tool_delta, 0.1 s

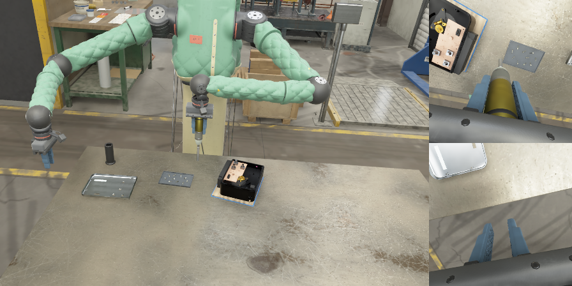R -617 870 1244, 1 100 0, -5 0 -100, 24. L -24 773 1395, 0 100 0, -100 0 5, 34. Base. Camera 1041, 3 51 86, 100 -5 0

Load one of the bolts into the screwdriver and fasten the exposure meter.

R500500500 L500500499500500500467
